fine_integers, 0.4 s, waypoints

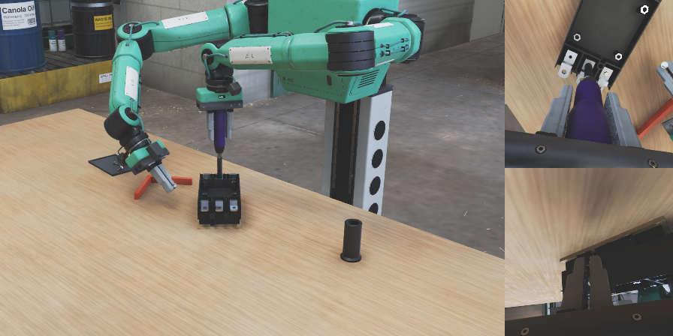R 615 -74 824, -18 67 -72, -97 -26 -1, 4. L 491 -15 951, 0 0 -100, 87 -50 0, 35. Camera 1588 1117 1479, -68 -63 -37, -68 73 1
61548,-7360,82369,-20264,15482,8138,377,49106,-1504,95086,27197,15688,-57,3454

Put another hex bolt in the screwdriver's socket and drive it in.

61483,-7308,82413,-20274,15459,8121,0,51293,287,98227,25452,15434,-640,36
